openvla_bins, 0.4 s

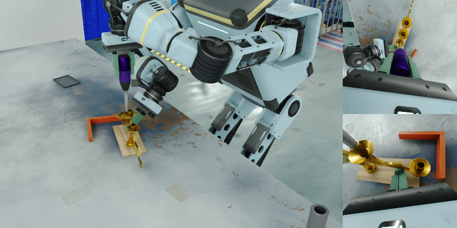R -146 46 1288, -60 80 -3, -57 -39 72, 0. L -144 -131 1141, 0 88 47, -92 19 -34, 36. Base. Camera 1442, 1 -88 -48

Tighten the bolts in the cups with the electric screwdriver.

128 128 128 128 128 128 12 128 128 128 128 128 128 1 128 128 128
